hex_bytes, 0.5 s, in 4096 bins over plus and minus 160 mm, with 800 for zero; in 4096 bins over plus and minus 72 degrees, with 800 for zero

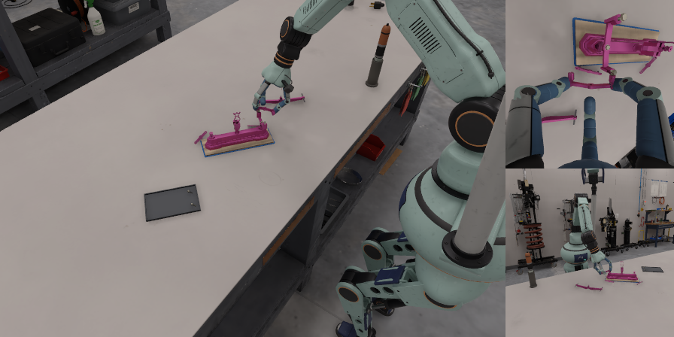R 33 760 1006, -35 92 -15, -92 -32 22, 42, tips 0 -39 146, 32 22 146, -8 5 140. Base. Camera 836, 0 73 69, 100 1 0

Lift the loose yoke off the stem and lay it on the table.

7E88097FD800800800CE0800800800800800800800800800800800800
